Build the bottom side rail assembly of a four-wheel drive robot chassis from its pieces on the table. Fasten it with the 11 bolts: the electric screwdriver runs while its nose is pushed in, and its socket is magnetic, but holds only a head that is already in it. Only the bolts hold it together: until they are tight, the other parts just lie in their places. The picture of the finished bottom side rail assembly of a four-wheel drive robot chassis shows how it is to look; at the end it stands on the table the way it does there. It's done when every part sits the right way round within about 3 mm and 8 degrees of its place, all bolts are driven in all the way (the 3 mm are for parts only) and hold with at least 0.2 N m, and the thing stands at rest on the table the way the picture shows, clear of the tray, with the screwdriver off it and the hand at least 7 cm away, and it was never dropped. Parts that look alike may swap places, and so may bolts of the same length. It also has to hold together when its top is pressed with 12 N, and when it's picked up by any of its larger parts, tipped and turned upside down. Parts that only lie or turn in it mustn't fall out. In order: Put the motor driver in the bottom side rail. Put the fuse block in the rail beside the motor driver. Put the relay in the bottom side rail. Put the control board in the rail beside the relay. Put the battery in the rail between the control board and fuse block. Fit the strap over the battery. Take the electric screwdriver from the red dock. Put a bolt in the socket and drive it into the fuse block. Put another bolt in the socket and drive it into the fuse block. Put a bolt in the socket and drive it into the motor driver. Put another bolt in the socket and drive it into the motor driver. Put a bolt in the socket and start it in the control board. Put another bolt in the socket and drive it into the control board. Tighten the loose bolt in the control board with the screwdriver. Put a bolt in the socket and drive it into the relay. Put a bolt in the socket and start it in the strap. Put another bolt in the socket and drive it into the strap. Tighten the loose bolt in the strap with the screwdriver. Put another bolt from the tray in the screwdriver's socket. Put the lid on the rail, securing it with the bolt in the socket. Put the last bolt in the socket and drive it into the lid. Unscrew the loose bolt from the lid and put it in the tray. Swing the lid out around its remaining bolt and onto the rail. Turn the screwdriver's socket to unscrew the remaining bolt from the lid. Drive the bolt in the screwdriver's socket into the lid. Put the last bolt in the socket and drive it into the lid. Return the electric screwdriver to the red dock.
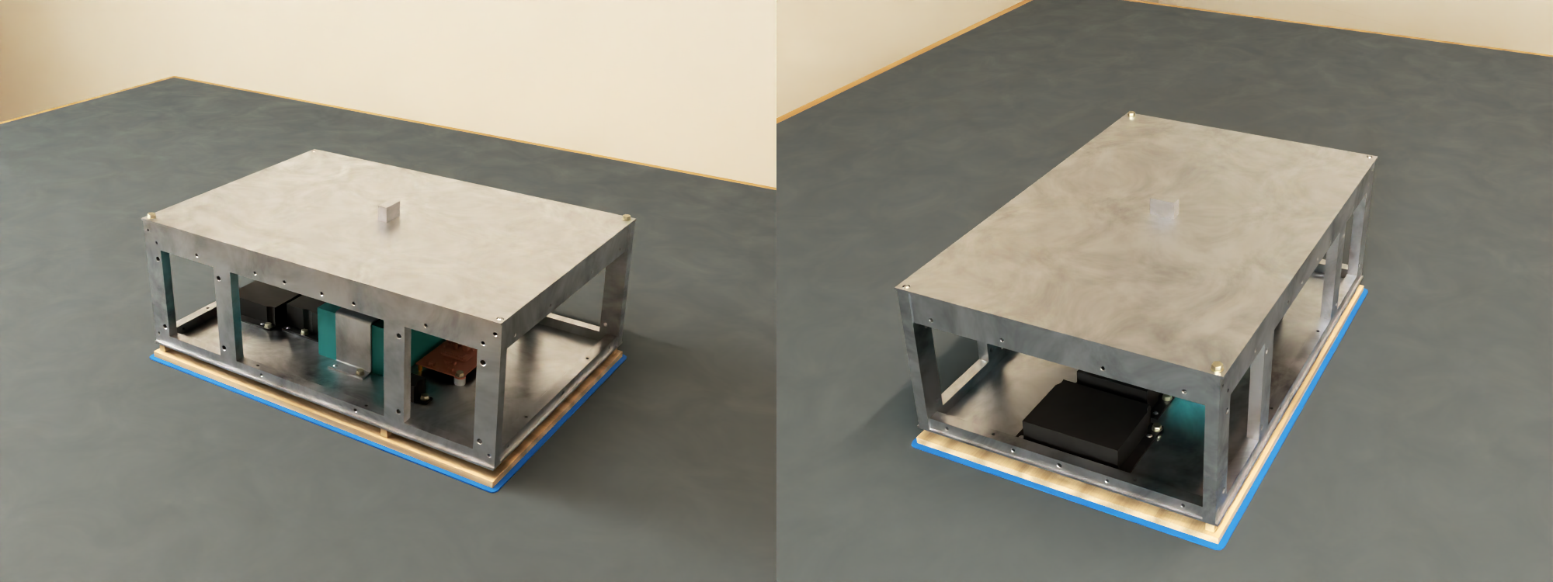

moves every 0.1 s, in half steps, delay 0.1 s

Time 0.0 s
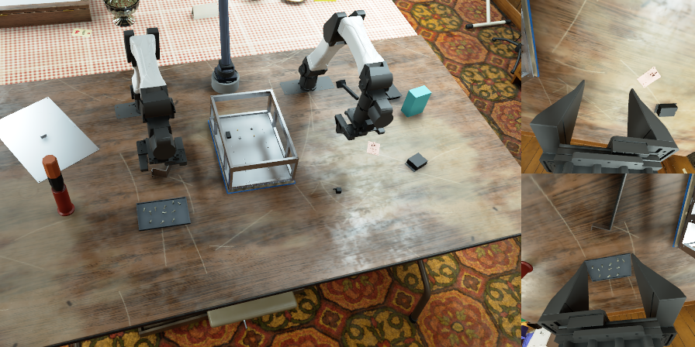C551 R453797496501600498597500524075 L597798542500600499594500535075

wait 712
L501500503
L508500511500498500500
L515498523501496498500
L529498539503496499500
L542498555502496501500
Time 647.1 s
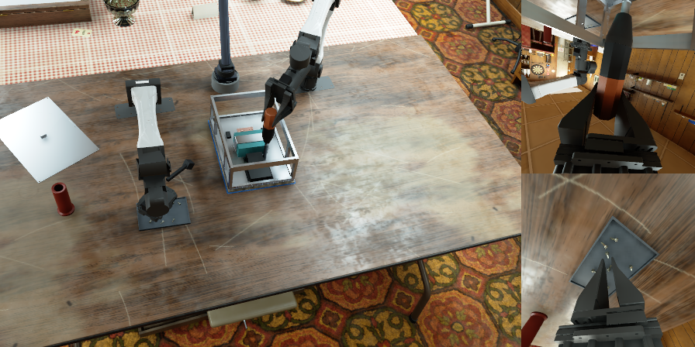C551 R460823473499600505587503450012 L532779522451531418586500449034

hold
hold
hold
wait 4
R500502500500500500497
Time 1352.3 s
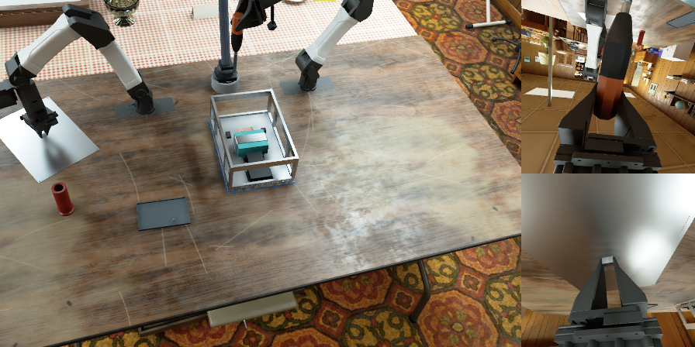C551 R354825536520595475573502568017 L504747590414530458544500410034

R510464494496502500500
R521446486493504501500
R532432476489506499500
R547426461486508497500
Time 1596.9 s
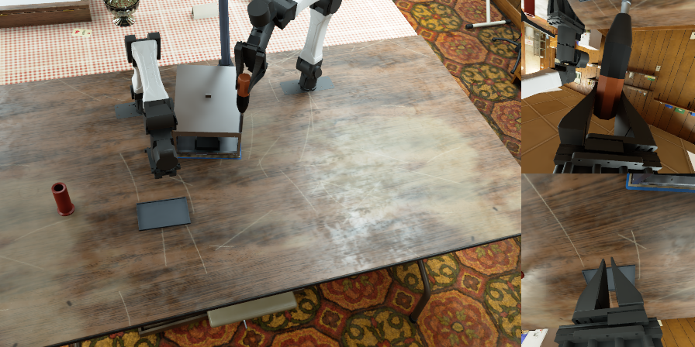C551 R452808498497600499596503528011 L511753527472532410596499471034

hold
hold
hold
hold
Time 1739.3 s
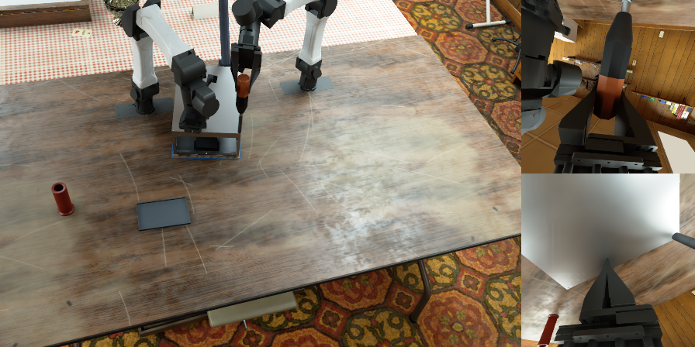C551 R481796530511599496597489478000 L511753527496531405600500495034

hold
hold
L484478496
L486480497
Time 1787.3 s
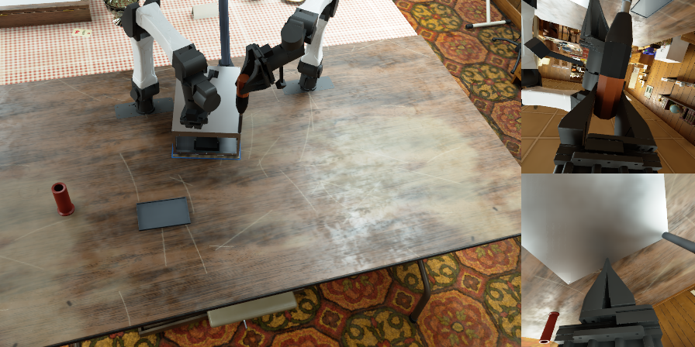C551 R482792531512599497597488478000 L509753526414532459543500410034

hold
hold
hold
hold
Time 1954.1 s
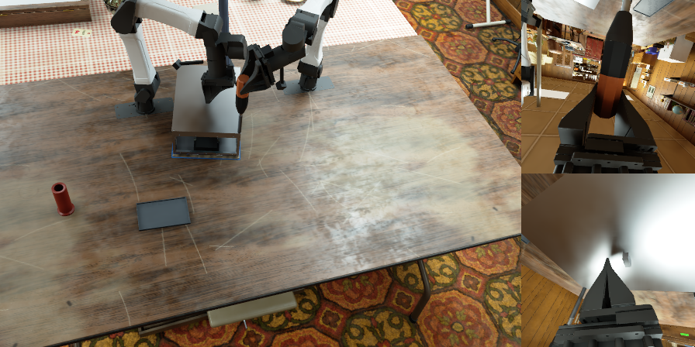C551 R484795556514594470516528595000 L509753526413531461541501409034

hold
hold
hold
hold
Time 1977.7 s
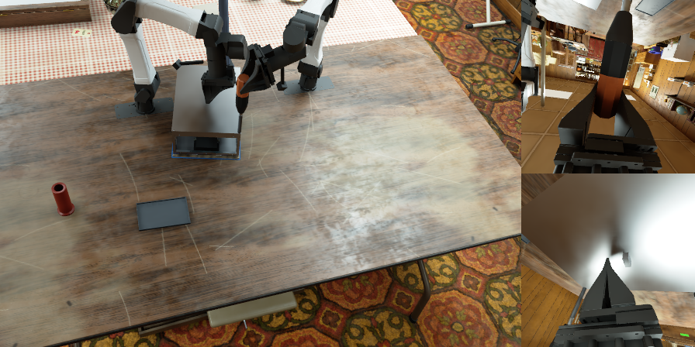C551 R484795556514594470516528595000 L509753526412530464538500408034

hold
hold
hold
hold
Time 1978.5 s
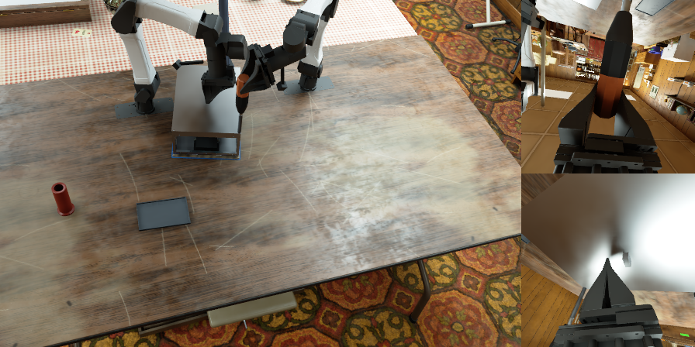C551 R484795556514594470516528595000 L509753526412530464538500408034

hold
hold
hold
hold
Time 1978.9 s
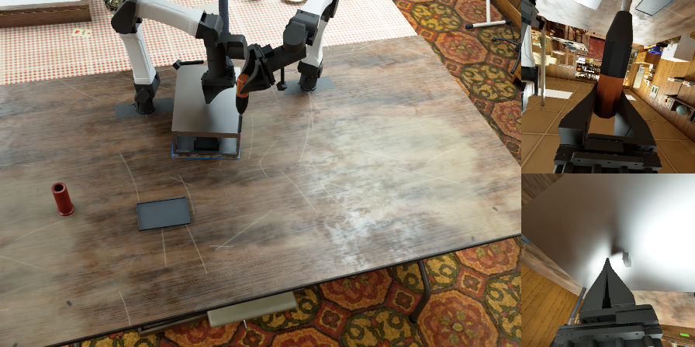C551 R484795556514594470516528595000 L509753526412530464538500408034

hold
hold
hold
hold
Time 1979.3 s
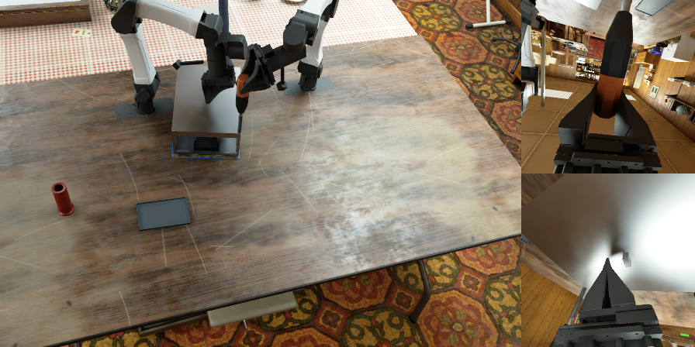C551 R484795556514594470516528595000 L509753526412530464538500408034

hold
hold
hold
hold
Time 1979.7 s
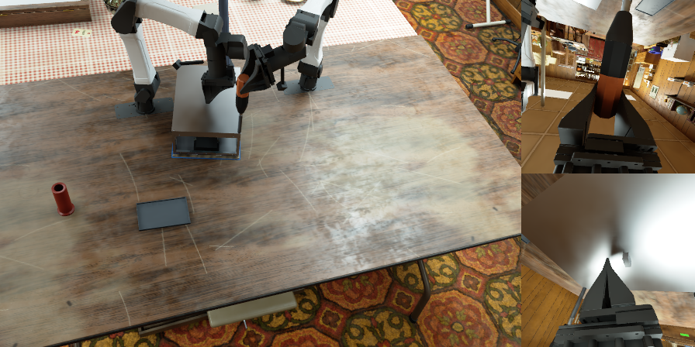C551 R484795556514594470516528595000 L509753526412530464538500408034

hold
hold
hold
hold
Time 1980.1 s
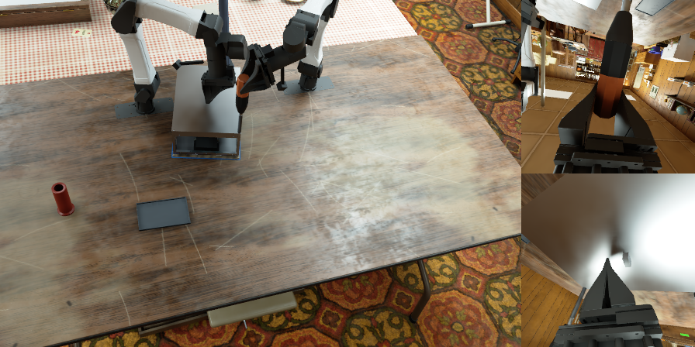C551 R484795556514594470516528595000 L509753526412530464538500408034

hold
hold
hold
hold
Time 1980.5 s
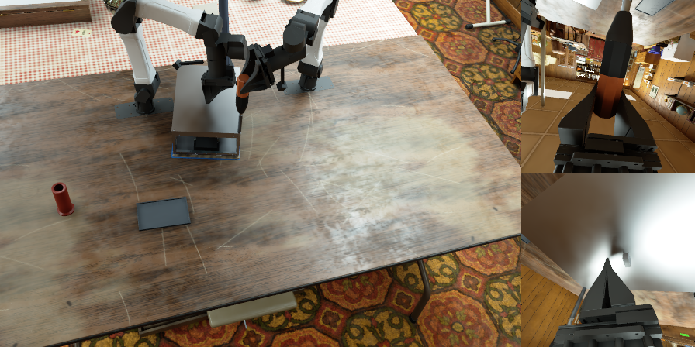C551 R484795556514594470516528595000 L509753526412530464538500408034

hold
hold
hold
hold
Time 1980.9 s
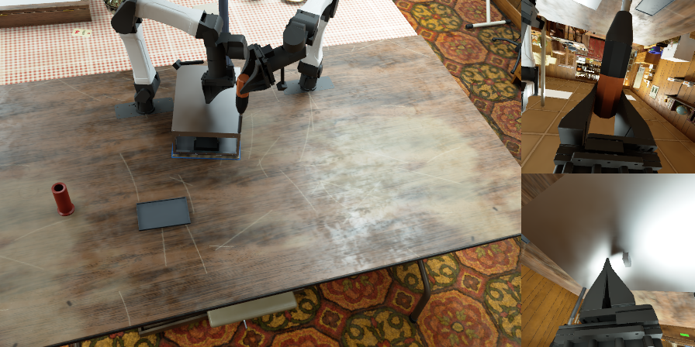C551 R484795556514594470516528595000 L509753526412530464538500408034

hold
hold
hold
hold
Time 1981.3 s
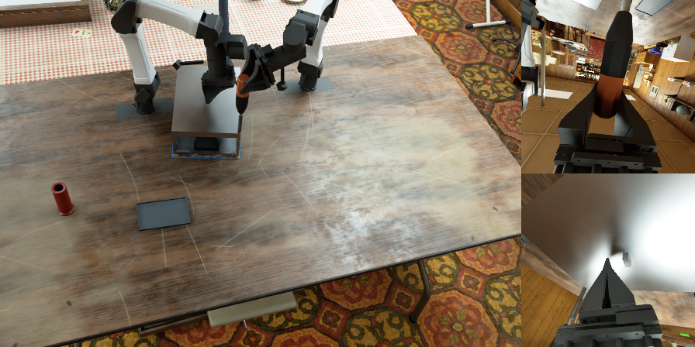C551 R484795556514594470516528595000 L509753526412530464538500408034

hold
hold
hold
hold
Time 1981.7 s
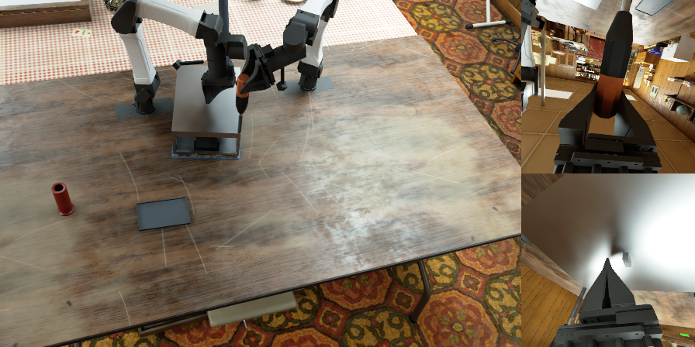C551 R484795556514594470516528595000 L509753526412530464538500408034

hold
hold
hold
hold
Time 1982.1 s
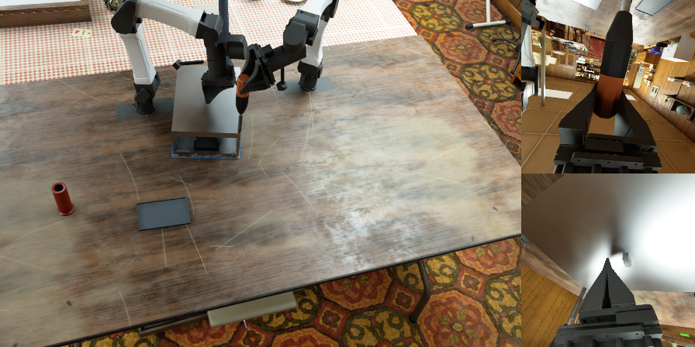C551 R484795556514594470516528595000 L509753526412530464538500408034

hold
hold
hold
hold
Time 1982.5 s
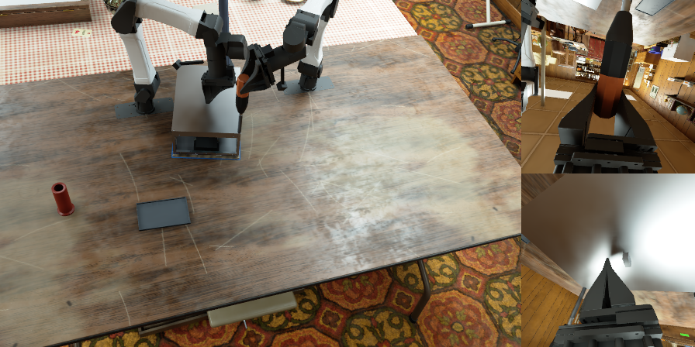C551 R484795556514594470516528595000 L509753526412530464538500408034

hold
hold
hold
hold
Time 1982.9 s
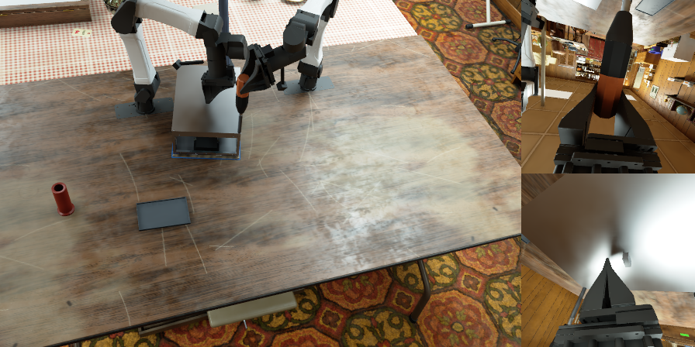C551 R484795556514594470516528595000 L509753526412530464538500408034

hold
hold
hold
hold
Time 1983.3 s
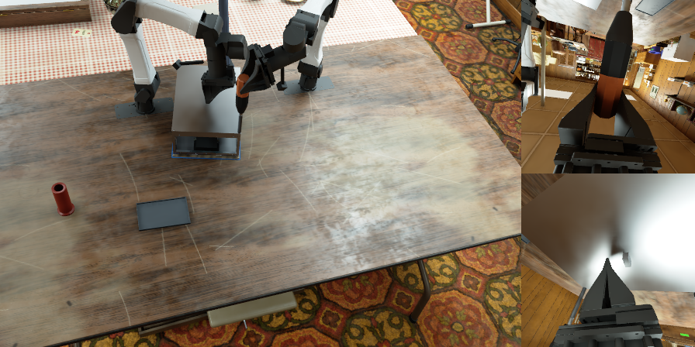C551 R484795556514594470516528595000 L509753526412530464538500408034

hold
hold
hold
hold
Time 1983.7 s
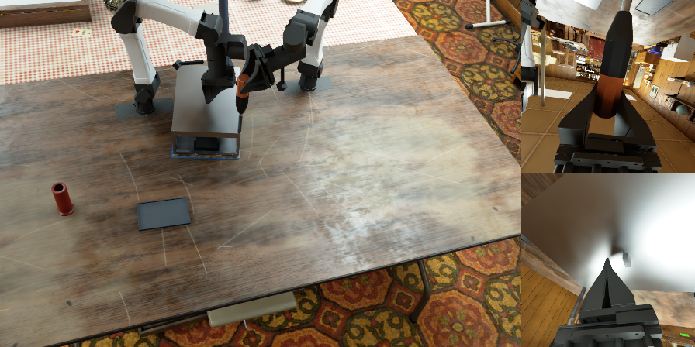C551 R484795556514594470516528595000 L509753526412530464538500408034

hold
hold
hold
hold
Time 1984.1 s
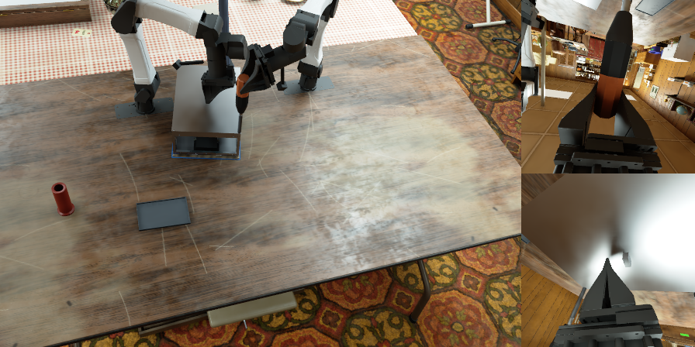C551 R484795556514594470516528595000 L509753526412530464538500408034

hold
hold
hold
hold
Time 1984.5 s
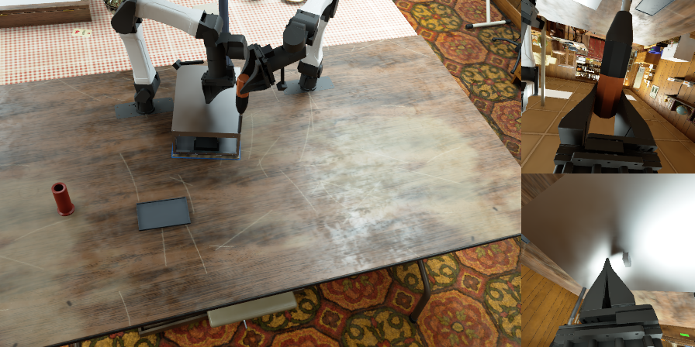C551 R484795556514594470516528595000 L509753526412530464538500408034

hold
hold
hold
hold
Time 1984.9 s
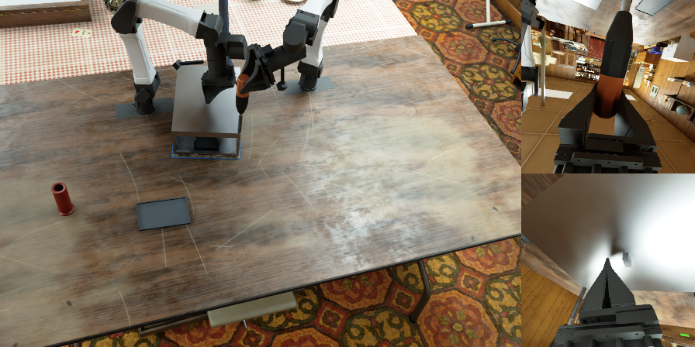C551 R484795556514594470516528595000 L509753526412530464538500408034

hold
hold
hold
hold
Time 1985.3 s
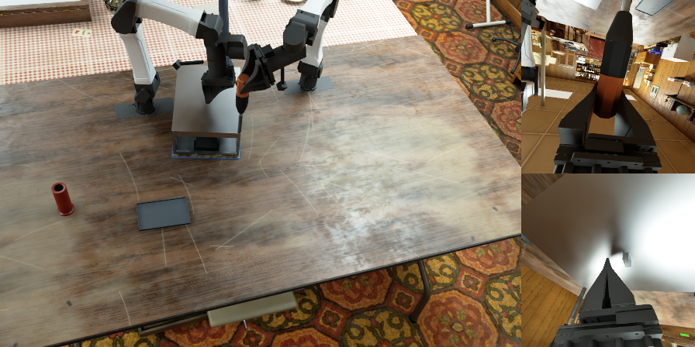C551 R484795556514594470516528595000 L509753526412530464538500408034

hold
hold
hold
hold
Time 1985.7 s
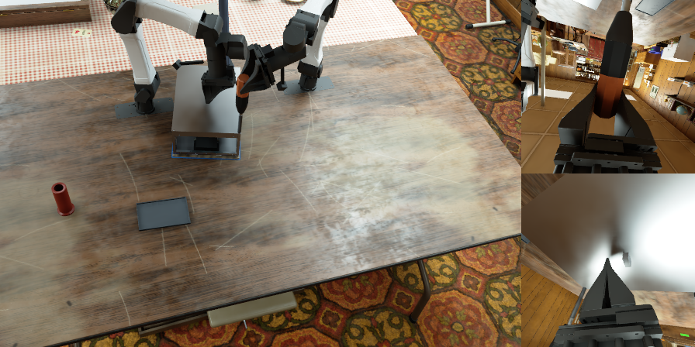C551 R484795556514594470516528595000 L509753526412530464538500408034

hold
hold
hold
hold
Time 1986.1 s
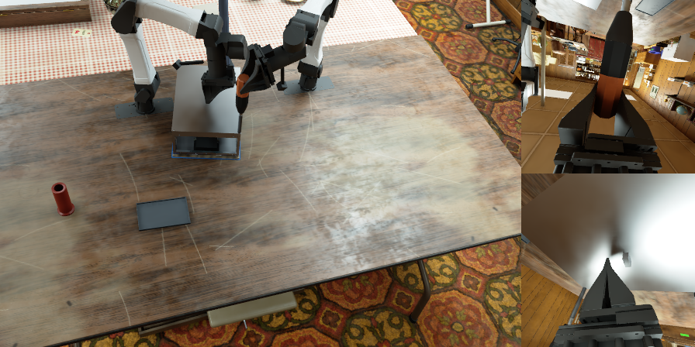C551 R484795556514594470516528595000 L509753526412530464538500408034

hold
hold
hold
hold
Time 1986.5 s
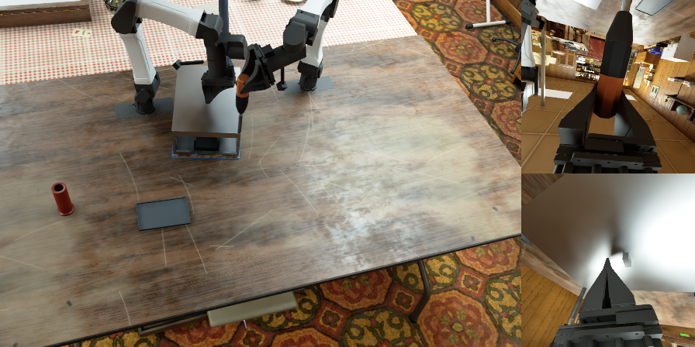C551 R484795556514594470516528595000 L509753526412530464538500408034

hold
hold
hold
hold
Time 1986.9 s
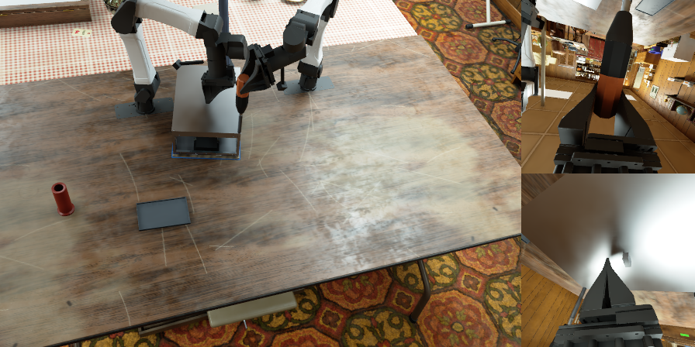C551 R484795556514594470516528595000 L509753526412530464538500408034

hold
hold
hold
hold
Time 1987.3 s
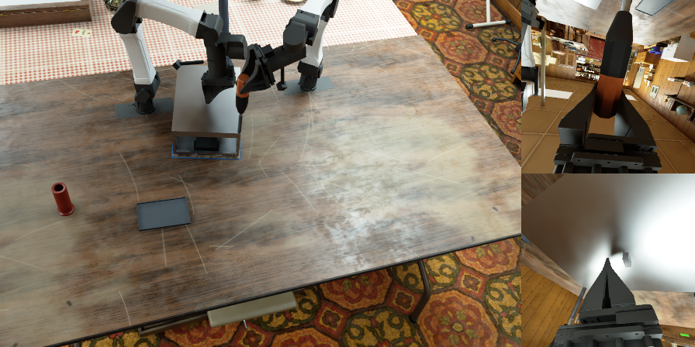C551 R484795556514594470516528595000 L509753526412530464538500408034

hold
hold
hold
hold
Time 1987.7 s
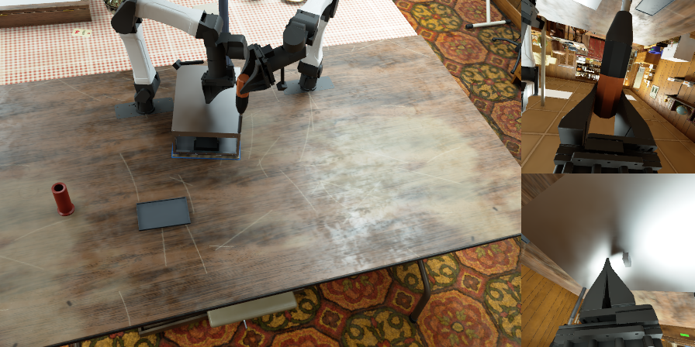C551 R484795556514594470516528595000 L509753526412530464538500408034

hold
hold
hold
hold
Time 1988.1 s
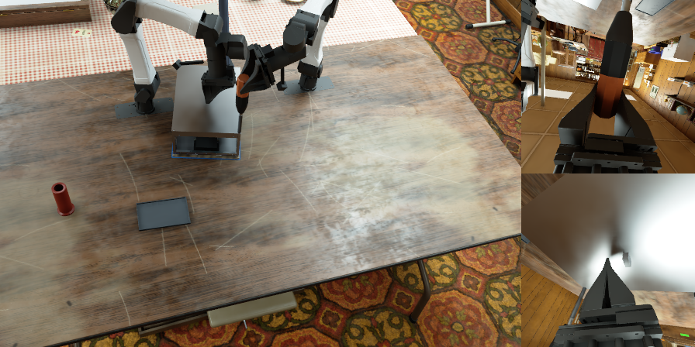C551 R484795556514594470516528595000 L509753526412530464538500408034

hold
hold
hold
hold
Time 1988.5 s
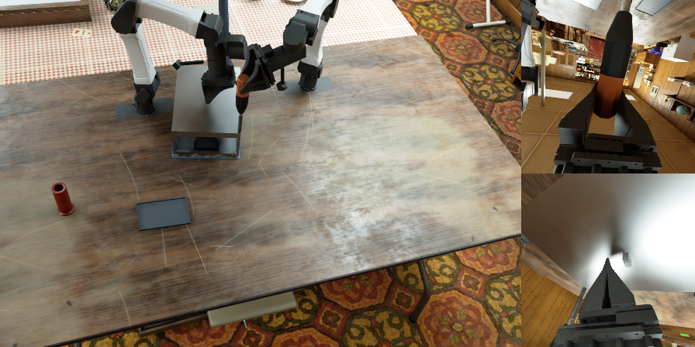C551 R484795556514594470516528595000 L509753526412530464538500408034

hold
hold
hold
hold
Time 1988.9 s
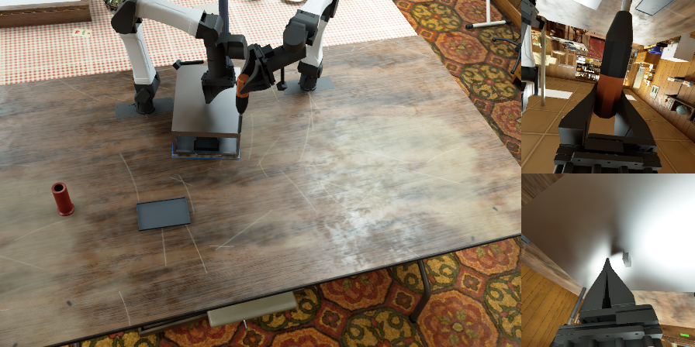C551 R484795556514594470516528595000 L509753526412530464538500408034

hold
hold
hold
hold
